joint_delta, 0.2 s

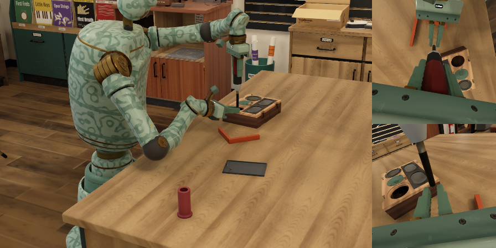R joints 45 26 -66 118 2 -56 -111, 531 27 103, 79 56 -25, 57 -82 0, 13. L joints 107 11 -72 79 145 -142 -29, 539 31 261, 1 1 -100, -46 89 0, 31. Torso joints 227. Base. Camera 593 -1972 855, -12 92 -38, 99 12 -3

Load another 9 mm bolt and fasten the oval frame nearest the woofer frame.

R500500500501501499500504 L501500500500502500500487
